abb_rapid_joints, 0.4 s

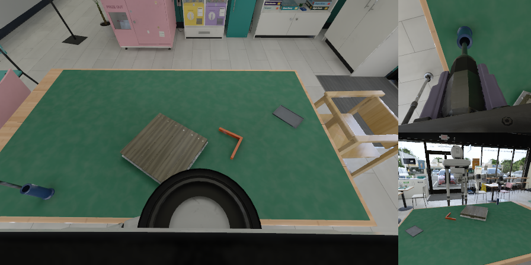R joints -107 97 86 55 86 97 -39, 365 651 272, 0 -1 -100, 100 0 0, 34. Torso joints 686. Base. Camera 239 1 703, 53 0 -85, 1 -100 0
MoveAbsJ [-107.0,96.7,86.4,55.3,86.4,97.3,-38.6], vmax, fine, tool0;
g_MoveTo 33.8;
Set_torso [685.9];
Set_base [0.0,0.0,0.0];

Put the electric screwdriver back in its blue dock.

MoveAbsJ [-107.3,96.2,86.6,56.1,86.6,96.7,-39.0], vmax, fine, tool0;
g_MoveTo 23.9;
